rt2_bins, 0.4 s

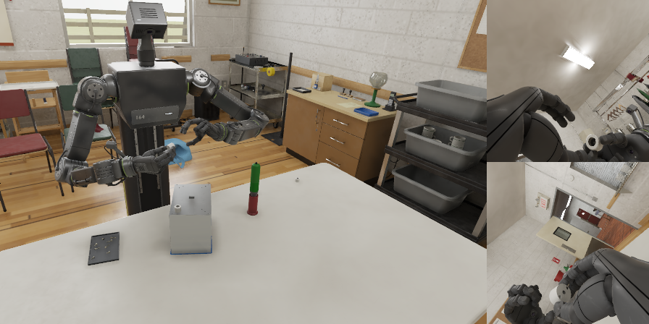R 464 -70 378, -23 92 30, 97 25 -2, 13, tips 12 28 104, 20 55 105, 5 51 104, -8 36 47, -18 35 43. L 450 -6 401, 24 -91 -34, -9 33 -94, 38, tips 12 -14 104, 20 -64 105, 6 -65 105, -8 -34 55, -18 -32 50. Base. Camera 1346 -381 791, -75 50 -44, 53 84 5

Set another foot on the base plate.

0 127 133 130 132 127 129 253 128 128 128 128 128 128 128 129 129 128 128 128 128 128 128 128 128 128 128 128 128 136 128 128 128 128 128 128 128 128 128 128 128 128 128 128 128 128 128 128
